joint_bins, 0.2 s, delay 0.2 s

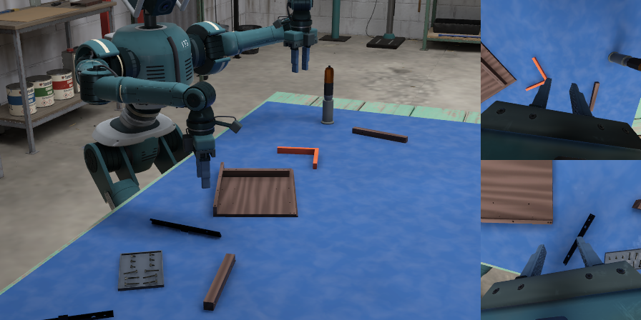R joints 97 33 -97 57 -83 91 -35, 602 -273 120, 0 1 -100, 86 -51 -1, 60. L joints 104 68 -73 110 -73 116 -133, 375 328 256, 0 0 -100, -1 100 0, 36. Torso joints 274. Base. Camera 1747 -1204 747, -68 63 -37, 68 73 -1

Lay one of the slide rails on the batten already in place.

126 124 128 106 128 128 153 139 128 128 128 128 128 128 128 84 128 128 128 128
